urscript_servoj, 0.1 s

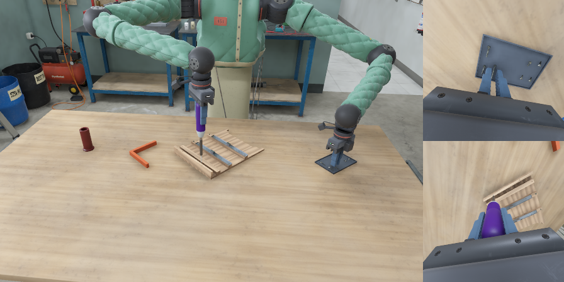R joints 91 31 -97 96 -91 84 -56, 814 -57 239, 1 -2 -100, -86 -51 0, 33. L joints 48 63 -64 98 70 -81 75, 728 471 28, -1 0 -100, -67 74 0, 11. Torso joints 716. Base. Camera 1798 80 760, -85 -9 -53, -10 99 0
servoj([1.5903, 0.5388, -1.6906, 1.6674, -1.5898, 1.4646, -0.9724]) # right
rq_move(178) # right
servoj([0.8394, 1.0942, -1.1091, 1.7179, 1.2221, -1.4096, 1.3079]) # left
rq_move(229) # left
set_torso([0.716])
set_base([0.000, 0.000, 0.0000])

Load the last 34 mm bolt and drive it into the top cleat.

servoj([1.5847, 0.5340, -1.6925, 1.6654, -1.5951, 1.4603, -0.9690]) # right
rq_move(255) # right
set_base([0.000, 0.000, 0.0003])
